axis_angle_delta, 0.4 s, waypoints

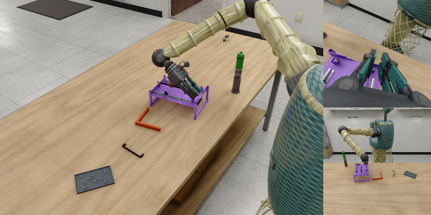R 459 -529 138, -73 26 -63, 33 94 0, 17. Base. Camera 414 646 946, 14 -78 -61, -99 -15 -3

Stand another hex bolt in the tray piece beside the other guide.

position: 0.2 0.1 1.1
base: 0.0 0.0 0.0
